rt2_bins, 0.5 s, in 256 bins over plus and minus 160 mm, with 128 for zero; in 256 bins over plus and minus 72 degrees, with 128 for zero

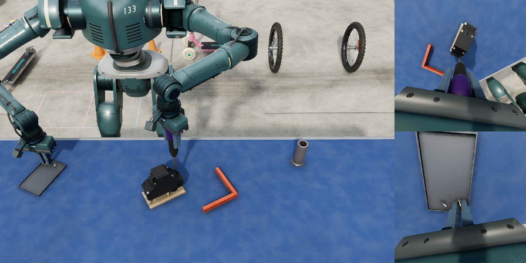R 394 -282 16, 0 1 -100, -14 -99 -1, 8. L 486 205 223, 0 1 -100, -73 -68 -1, 35. Base. Camera 1233 290 1035, -69 -1 -72, 0 100 -1

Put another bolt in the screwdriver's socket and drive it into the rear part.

0 128 128 127 128 128 128 251 128 128 128 128 128 128 255 128 128 128
